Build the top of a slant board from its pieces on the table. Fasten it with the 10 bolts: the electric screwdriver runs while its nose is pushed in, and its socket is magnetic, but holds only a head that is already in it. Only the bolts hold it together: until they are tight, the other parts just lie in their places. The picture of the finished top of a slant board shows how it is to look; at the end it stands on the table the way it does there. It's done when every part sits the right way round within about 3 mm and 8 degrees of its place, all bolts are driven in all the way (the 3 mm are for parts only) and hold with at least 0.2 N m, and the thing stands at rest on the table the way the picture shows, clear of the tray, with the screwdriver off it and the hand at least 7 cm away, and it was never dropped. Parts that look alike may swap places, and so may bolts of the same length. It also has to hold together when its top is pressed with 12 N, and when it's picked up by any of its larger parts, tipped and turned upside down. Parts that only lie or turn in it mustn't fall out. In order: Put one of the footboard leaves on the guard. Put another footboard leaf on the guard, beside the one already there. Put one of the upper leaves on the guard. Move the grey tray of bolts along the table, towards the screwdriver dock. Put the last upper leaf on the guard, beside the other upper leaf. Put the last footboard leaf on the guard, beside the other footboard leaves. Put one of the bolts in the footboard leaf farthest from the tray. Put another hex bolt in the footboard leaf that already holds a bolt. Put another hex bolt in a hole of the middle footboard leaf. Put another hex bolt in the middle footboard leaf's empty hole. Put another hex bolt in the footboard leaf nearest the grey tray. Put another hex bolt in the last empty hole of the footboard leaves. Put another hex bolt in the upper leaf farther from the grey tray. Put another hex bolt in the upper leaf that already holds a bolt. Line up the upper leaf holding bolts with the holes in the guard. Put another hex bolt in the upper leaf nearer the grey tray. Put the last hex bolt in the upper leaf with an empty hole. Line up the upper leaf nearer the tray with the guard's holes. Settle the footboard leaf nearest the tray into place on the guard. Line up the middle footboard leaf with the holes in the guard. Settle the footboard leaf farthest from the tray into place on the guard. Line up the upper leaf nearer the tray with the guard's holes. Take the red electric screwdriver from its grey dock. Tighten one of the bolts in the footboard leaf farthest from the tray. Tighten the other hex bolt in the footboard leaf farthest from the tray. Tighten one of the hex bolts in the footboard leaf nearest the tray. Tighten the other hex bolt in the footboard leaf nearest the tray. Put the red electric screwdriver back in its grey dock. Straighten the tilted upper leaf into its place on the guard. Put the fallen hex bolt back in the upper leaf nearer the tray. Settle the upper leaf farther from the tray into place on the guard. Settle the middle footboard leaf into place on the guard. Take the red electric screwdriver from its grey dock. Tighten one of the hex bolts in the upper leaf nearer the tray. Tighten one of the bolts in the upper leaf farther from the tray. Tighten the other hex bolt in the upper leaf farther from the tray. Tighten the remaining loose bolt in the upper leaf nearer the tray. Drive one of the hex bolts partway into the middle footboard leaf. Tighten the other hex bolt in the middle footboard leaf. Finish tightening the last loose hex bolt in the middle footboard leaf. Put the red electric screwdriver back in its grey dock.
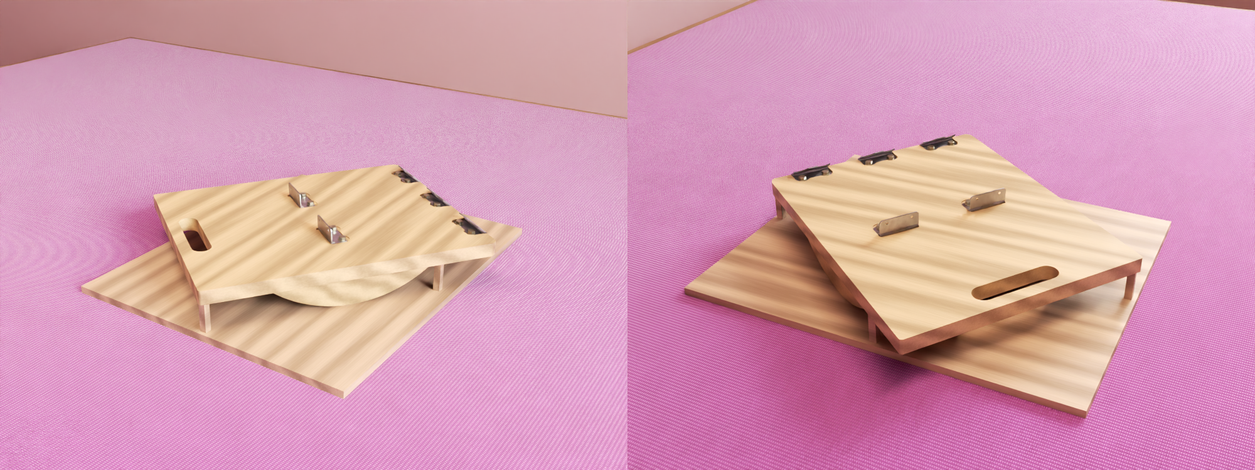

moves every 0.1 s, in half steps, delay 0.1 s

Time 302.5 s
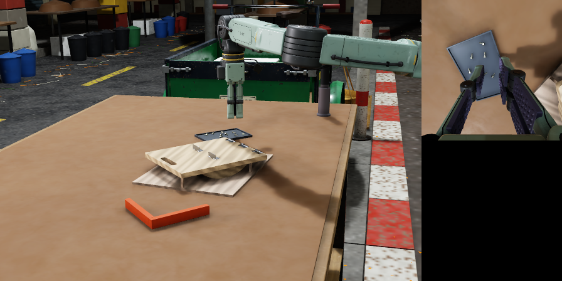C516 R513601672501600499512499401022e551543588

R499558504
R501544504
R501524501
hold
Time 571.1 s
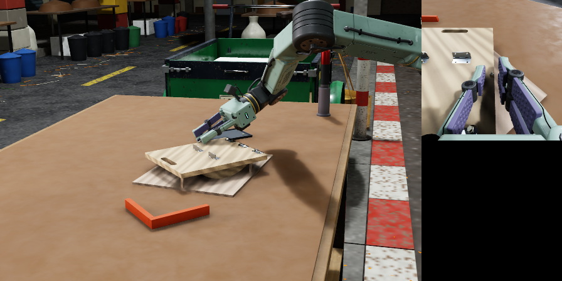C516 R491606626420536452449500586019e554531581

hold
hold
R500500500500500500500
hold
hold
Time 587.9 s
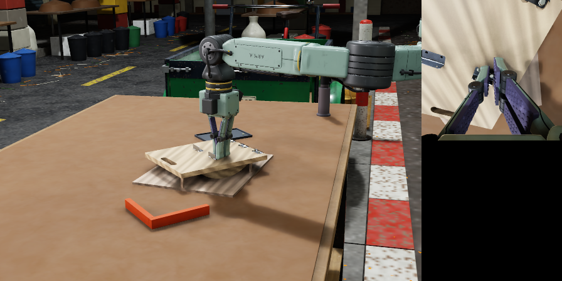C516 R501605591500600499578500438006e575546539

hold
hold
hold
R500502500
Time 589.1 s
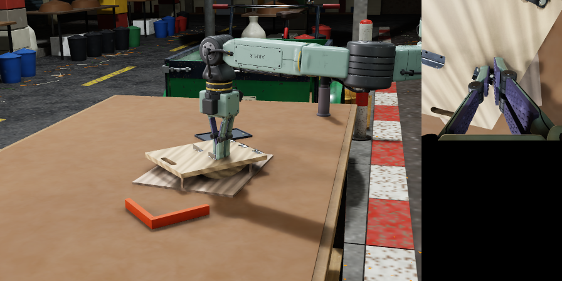C516 R501605591499600500578500438006e575546539

hold
hold
hold
hold
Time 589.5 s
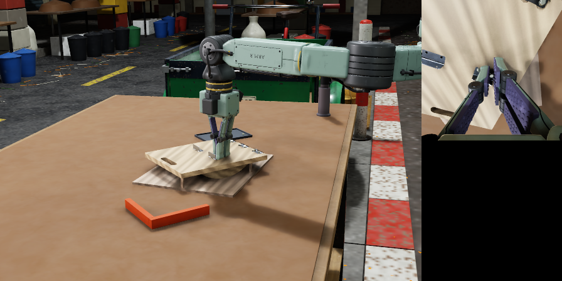C516 R501605591499600500578500438006e575546539

hold
R500504500501500499514
R500504500501500499503
hold
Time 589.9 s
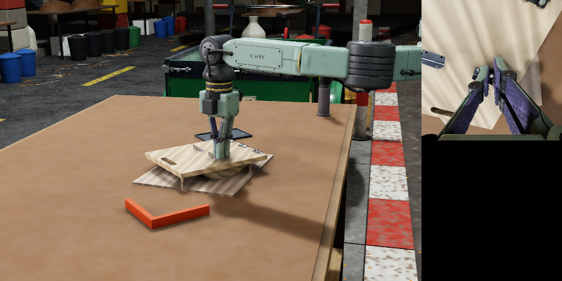C516 R501605591500600500578500437007e575546539

hold
hold
R501496499
R501492499
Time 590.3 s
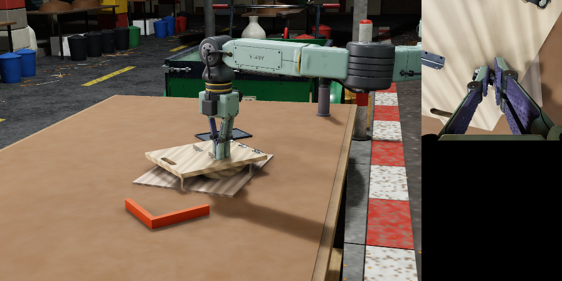C516 R501606591500600500578500437008e575546539

R500488500
R500486500500500500522
R500486500
R500486500500500500540
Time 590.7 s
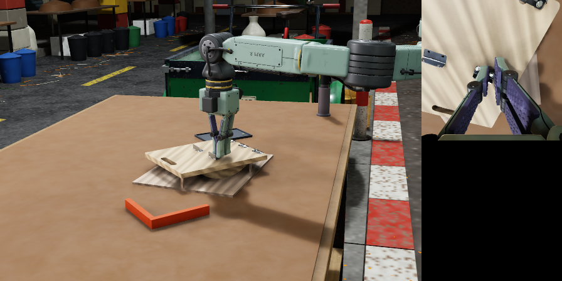C516 R501604591500600500578500437008e575545539

R499488499500500500540
R499490499500500500534
R500492500
hold
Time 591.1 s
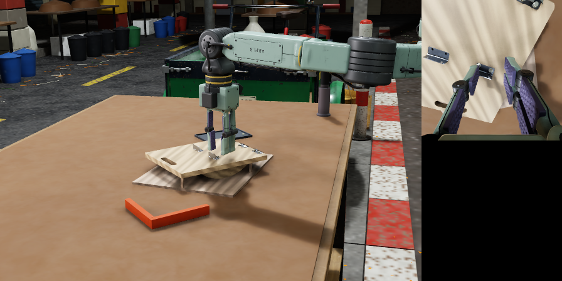C516 R501601591500600500578500438042e575544539

hold
R500500500
hold
hold
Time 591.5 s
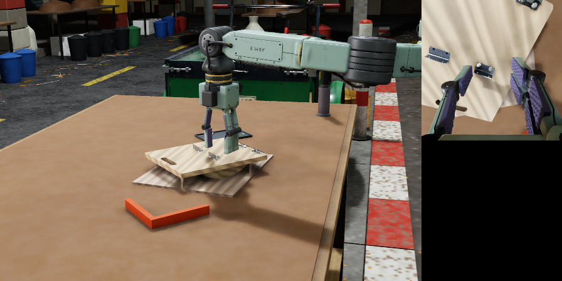C516 R501600591500600500578500438058e575544540

hold
hold
hold
hold
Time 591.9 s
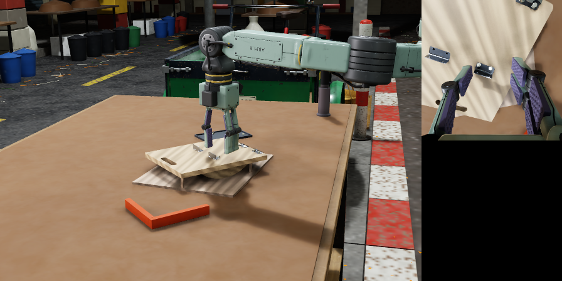C516 R501600591500600500578500438058e575544540

hold
hold
hold
hold
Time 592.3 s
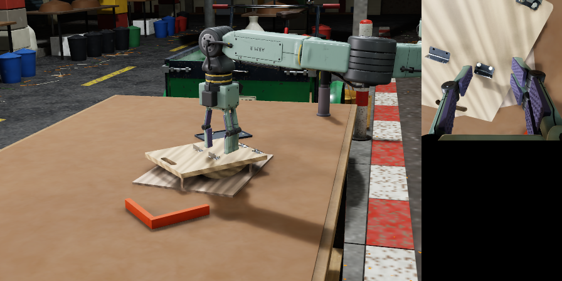C516 R501600591500600500578500438058e575544540

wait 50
R500500500500500500460
R497500500500488500460
R494500500499468499460
R490500501497446497500
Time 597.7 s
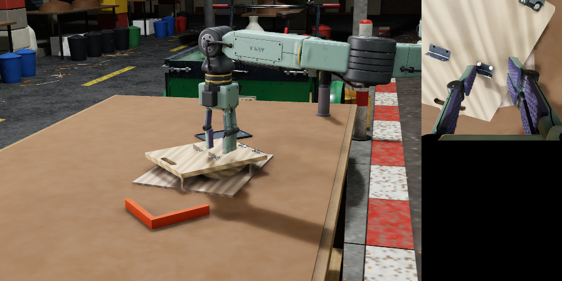C516 R501600591500600500582500443043e575544540

R487500501497428497500
R487500501500418497500
R487502498500414497500
R489502497500416497500
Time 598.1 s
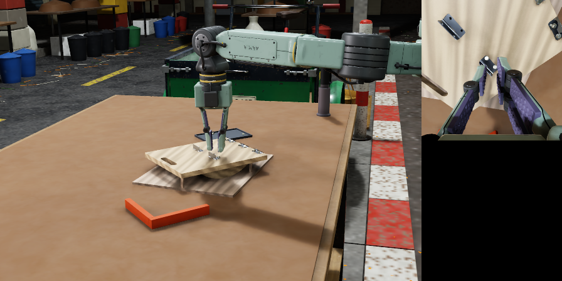C516 R498600591503600500600497492016e573542542

R490500498500418497500
R493500498500432497500
R496500499501450499500
R499500499501470499500
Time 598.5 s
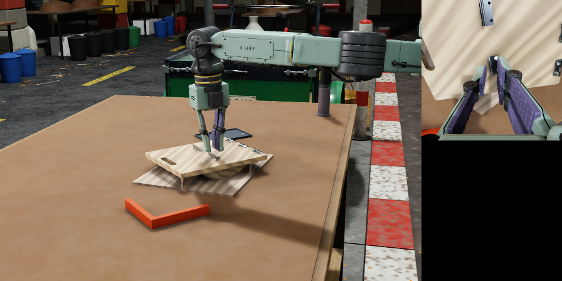C516 R496601590504600502590495544016e572541544

R499500499
hold
hold
hold
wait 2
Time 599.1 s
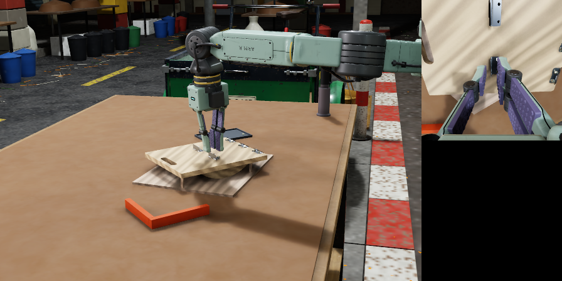C516 R496601590505600503586495552016e572541544

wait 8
R500504500
R501512499
R501518499
R500518500
R500512500
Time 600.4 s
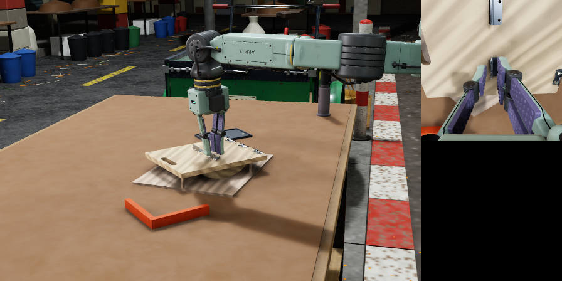C516 R496603590505600503585495552016e572542544

hold
R500500500
R499500501499500501484
hold
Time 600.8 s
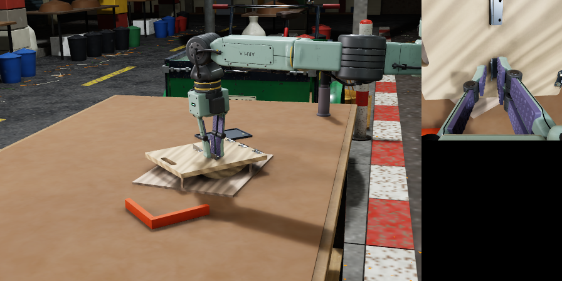C516 R496604590504600503585495552016e572543543

R500500500500500500500
hold
hold
hold
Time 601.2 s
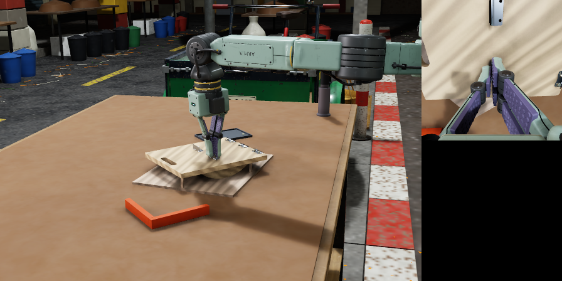C516 R496604590504600502585495552000e572543544

hold
hold
hold
hold
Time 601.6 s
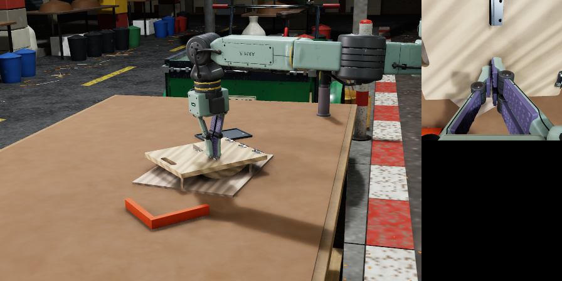C516 R496604590504600502585495552000e572543544

hold
hold
hold
hold
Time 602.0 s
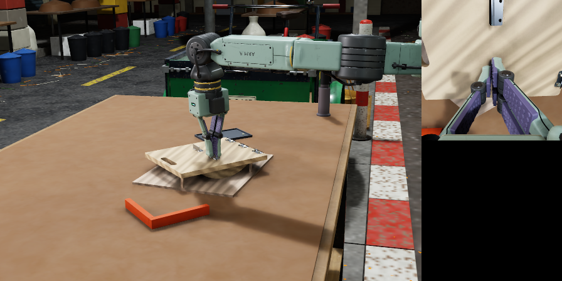C516 R496604590504600502585495552000e572543544

hold
hold
R501502501
hold
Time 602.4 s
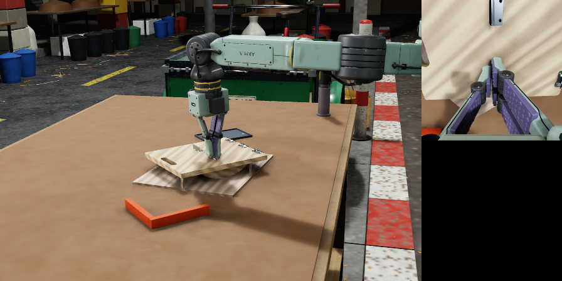C516 R496604590504600502585495552000e572543544

hold
hold
hold
hold
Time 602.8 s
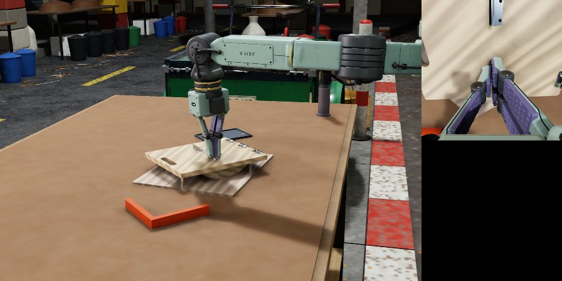C516 R496604590504600502585495552000e572543543

hold
hold
hold
hold
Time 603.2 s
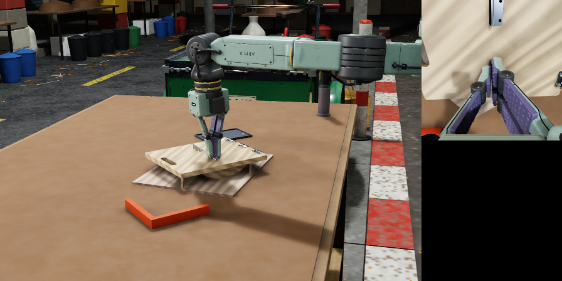C516 R496604590504600502585495552000e572543543

R501498501
R500496500
R500494500
R500492500
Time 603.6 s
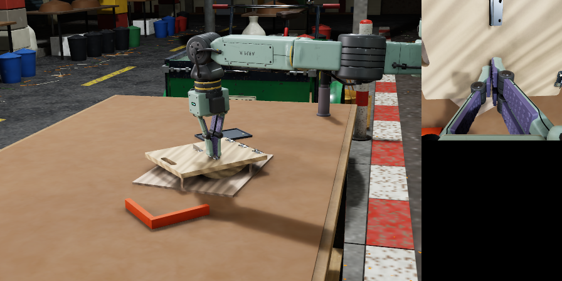C516 R496604590504600502585495552000e572543544

R499494499
hold
hold
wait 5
R500502500
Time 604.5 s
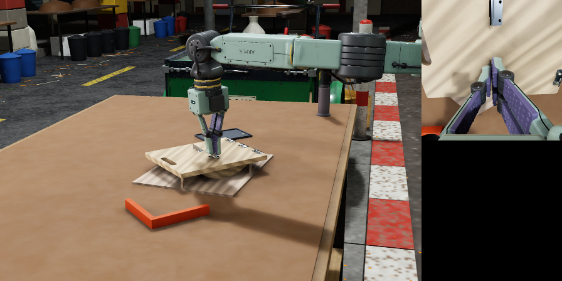C516 R496603590504600502585495552000e572542544

R499506501
R499510501
hold
R500504500
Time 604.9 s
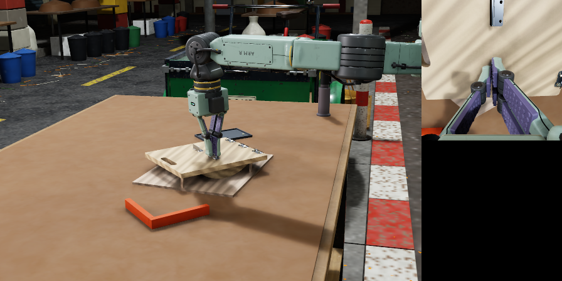C516 R496604590504600502585495552000e572543544

hold
hold
hold
hold
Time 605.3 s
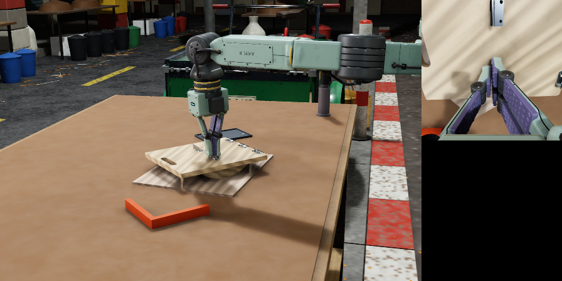C516 R496604590504600503585495552000e572543544

hold
hold
R500500500
R500498500
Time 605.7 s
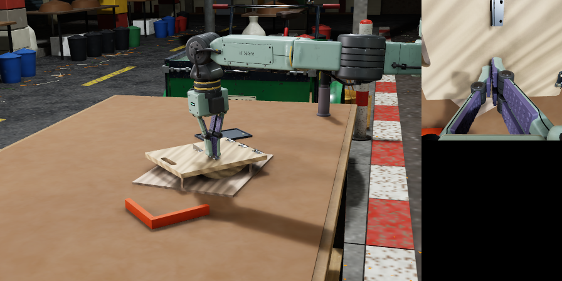C516 R496604590504600503585495552000e572543544

R500496500
R500494500
R500494500
hold
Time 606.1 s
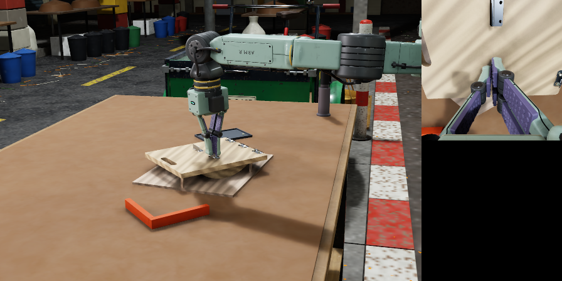C516 R496603590504600502585495552000e572543544

hold
hold
hold
hold
